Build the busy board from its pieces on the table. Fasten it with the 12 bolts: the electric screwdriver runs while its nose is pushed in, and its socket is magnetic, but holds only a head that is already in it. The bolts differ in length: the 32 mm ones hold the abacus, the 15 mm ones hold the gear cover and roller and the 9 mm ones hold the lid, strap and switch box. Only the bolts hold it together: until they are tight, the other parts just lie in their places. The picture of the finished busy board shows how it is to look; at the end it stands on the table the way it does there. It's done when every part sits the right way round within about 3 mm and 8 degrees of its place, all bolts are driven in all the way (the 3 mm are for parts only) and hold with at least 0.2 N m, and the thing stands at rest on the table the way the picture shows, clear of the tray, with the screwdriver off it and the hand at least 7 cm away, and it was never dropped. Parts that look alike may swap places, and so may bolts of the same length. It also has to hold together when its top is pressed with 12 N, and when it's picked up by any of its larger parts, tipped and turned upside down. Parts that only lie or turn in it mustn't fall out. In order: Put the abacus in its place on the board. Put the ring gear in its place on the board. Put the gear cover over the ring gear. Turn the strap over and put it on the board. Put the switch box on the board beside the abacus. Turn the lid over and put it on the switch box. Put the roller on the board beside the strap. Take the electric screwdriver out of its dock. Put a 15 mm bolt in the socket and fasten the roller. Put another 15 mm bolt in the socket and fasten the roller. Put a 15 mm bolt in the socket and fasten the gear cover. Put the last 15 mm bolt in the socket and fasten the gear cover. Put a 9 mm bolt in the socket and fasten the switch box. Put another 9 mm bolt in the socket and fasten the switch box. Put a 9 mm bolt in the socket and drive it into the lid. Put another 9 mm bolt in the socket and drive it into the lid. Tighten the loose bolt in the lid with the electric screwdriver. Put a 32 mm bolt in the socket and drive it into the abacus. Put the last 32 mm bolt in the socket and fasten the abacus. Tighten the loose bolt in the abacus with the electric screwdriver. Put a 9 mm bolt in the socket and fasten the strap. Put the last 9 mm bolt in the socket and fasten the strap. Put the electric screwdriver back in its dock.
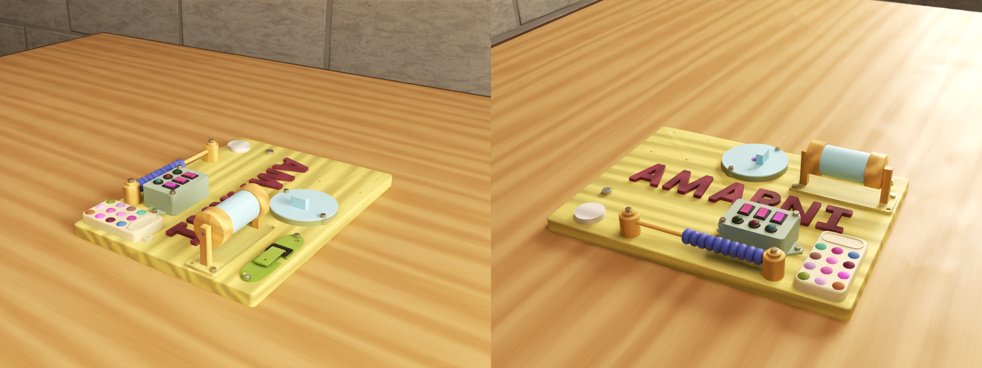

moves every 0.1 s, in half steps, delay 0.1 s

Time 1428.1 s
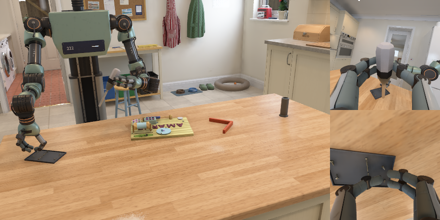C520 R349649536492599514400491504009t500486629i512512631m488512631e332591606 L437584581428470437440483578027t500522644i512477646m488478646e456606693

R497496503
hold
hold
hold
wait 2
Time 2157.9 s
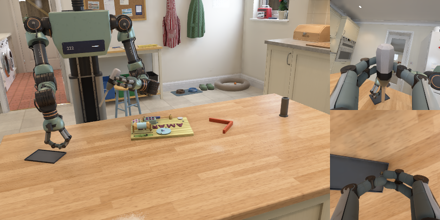C520 R381647538512599501599488494000t500495628i512505630m488504630e345593613 L437583581431463438440482578027t500522644i512477646m488478646e454606692

R529480532535552495500
R524480533535552495500
R526480536536552495500
R524480533536552495500
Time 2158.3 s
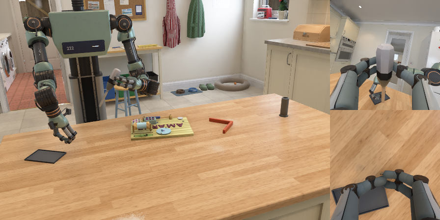C520 R388643545520596521588492453000t500495628i512505630m488504630e347589608 L437583581431463438440482578027t500522644i512477646m488478646e454606692

R526480534536552495500
R526480536536552495500
R524478535535552495500
R524480533535552495500
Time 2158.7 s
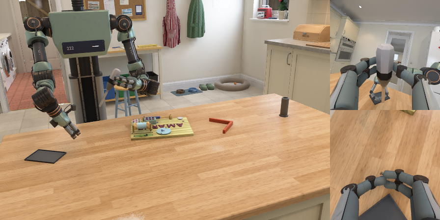C520 R394639552534587535563507422000t500495628i512505630m488504630e346588606 L437584581431463438440482578027t500522644i512477646m488478646e454606692

R524482533535552495500
R524482533535552495500
R526480536536552495500
R526480536536552495500
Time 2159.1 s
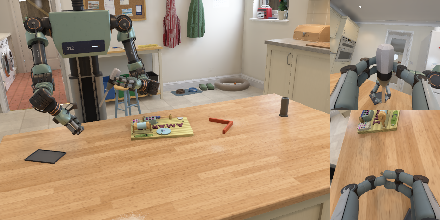C520 R399635558552576539529527408000t500495628i512505630m488504630e342592611 L437583581431463438440482578027t500522644i512477646m488478646e454606692

R527482538536552495500
R525482538535552495500
R524484535533550494500 Li500526489
R521486530528542495500
